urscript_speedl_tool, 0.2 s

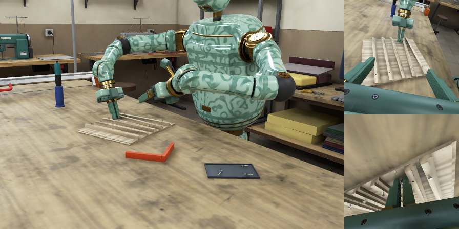R -235 415 1471, 29 90 -32, 74 0 67, 6. L -52 278 1240, -52 45 73, 81 0 58, 110. Base. Camera 439, 0 26 96, 100 -2 0

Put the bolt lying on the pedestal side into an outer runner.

speedl(in_tool([-0.033, 0.001, -0.061, 0.00, 0.00, 0.00]), a=5) # right
rq_move(255) # right
speedl(in_tool([0.000, 0.000, 0.000, 0.00, 0.00, 0.00]), a=5) # left
rq_move(0) # left
set_base([0.000, 0.000, 0.00])
